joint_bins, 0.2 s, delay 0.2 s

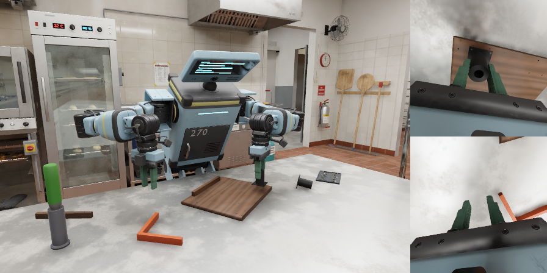R joints 102 76 -68 113 86 -94 -84, 448 -411 97, 0 0 -100, 87 50 0, 32. L joints 113 13 -82 87 81 -95 -76, 521 13 81, 0 0 -100, 50 -86 0, 33. Torso joints 340. Base. Camera 1282 -627 421, -87 45 -19, 46 89 -1

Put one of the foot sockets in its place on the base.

128 128 128 128 128 128 128 75 126 128 127 128 126 130 128 0 128 128 128 128
